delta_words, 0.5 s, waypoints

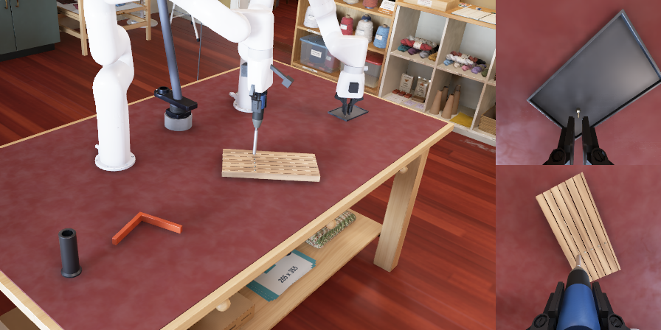R 89 697 1583, 7 100 -3, -40 0 -92, 35. L 462 873 1989, 0 100 -6, 100 0 4, 10. Camera 915, 4 51 86, 100 -8 0

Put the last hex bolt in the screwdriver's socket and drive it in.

R up 2 tipaway 0 close 34 L right 0 tipaway 0 open 1
